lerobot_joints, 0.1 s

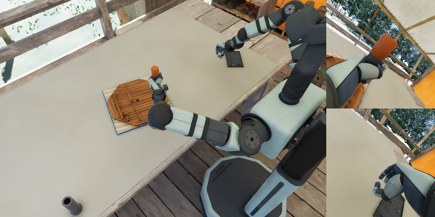R joints 136 28 18 107 32 16 8, 571 -289 64, 13 11 -99, 87 -48 6, 4, tips 15 28 91, 15 52 92, 6 37 62, -8 34 55. L joints 123 39 8 109 -61 21 8, 576 149 204, 32 -95 3, -95 -32 -1, 0, tips 30 -55 85, 17 -31 59, 4 -30 58, -8 -27 53. Torso joints 602. Base. Camera -72 676 994, 48 -39 -79, -66 -75 -4
{"right_j1.pos": 135.5, "right_j2.pos": 28.4, "right_j3.pos": 18.3, "right_j4.pos": 107.3, "right_j5.pos": 32.2, "right_j6.pos": 15.6, "right_j7.pos": 7.6, "right_grip.pos": 5, "right_thumb_x.pos": 14.9, "right_thumb_y.pos": 27.6, "right_thumb_z.pos": 90.7, "right_index_x.pos": 15.1, "right_index_y.pos": 51.7, "right_index_z.pos": 91.8, "right_middle_x.pos": 5.7, "right_middle_y.pos": 36.9, "right_middle_z.pos": 61.9, "right_ring_x.pos": -8.3, "right_ring_y.pos": 33.8, "right_ring_z.pos": 55.1, "left_j1.pos": 123.3, "left_j2.pos": 39.0, "left_j3.pos": 8.2, "left_j4.pos": 109.4, "left_j5.pos": -60.8, "left_j6.pos": 21.2, "left_j7.pos": 8.4, "left_grip.pos": 0, "left_thumb_x.pos": 29.7, "left_thumb_y.pos": -55.0, "left_thumb_z.pos": 85.3, "left_index_x.pos": 16.7, "left_index_y.pos": -30.7, "left_index_z.pos": 58.5, "left_middle_x.pos": 4.5, "left_middle_y.pos": -30.1, "left_middle_z.pos": 57.8, "left_ring_x.pos": -7.9, "left_ring_y.pos": -27.2, "left_ring_z.pos": 52.6, "t1.pos": 602.4, "forward.pos": 0.0, "left.pos": 0.0, "turn_left.pos": 0.0}

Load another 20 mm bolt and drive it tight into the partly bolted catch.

{"right_j1.pos": 135.2, "right_j2.pos": 30.2, "right_j3.pos": 14.2, "right_j4.pos": 103.5, "right_j5.pos": 32.9, "right_j6.pos": 12.3, "right_j7.pos": 4.5, "right_grip.pos": 5, "right_thumb_x.pos": 14.9, "right_thumb_y.pos": 27.6, "right_thumb_z.pos": 90.8, "right_index_x.pos": 15.0, "right_index_y.pos": 52.0, "right_index_z.pos": 92.0, "right_middle_x.pos": 5.7, "right_middle_y.pos": 36.9, "right_middle_z.pos": 62.0, "right_ring_x.pos": -8.3, "right_ring_y.pos": 33.8, "right_ring_z.pos": 55.3, "left_j1.pos": 123.7, "left_j2.pos": 38.9, "left_j3.pos": 8.0, "left_j4.pos": 109.5, "left_j5.pos": -60.5, "left_j6.pos": 21.2, "left_j7.pos": 8.4, "left_grip.pos": 1, "left_thumb_x.pos": 28.5, "left_thumb_y.pos": -58.3, "left_thumb_z.pos": 83.1, "left_index_x.pos": 17.7, "left_index_y.pos": -37.7, "left_index_z.pos": 46.5, "left_middle_x.pos": 4.8, "left_middle_y.pos": -39.3, "left_middle_z.pos": 46.1, "left_ring_x.pos": -8.4, "left_ring_y.pos": -37.5, "left_ring_z.pos": 44.1, "t1.pos": 602.4, "forward.pos": 0.0, "left.pos": -0.1, "turn_left.pos": 0.0}
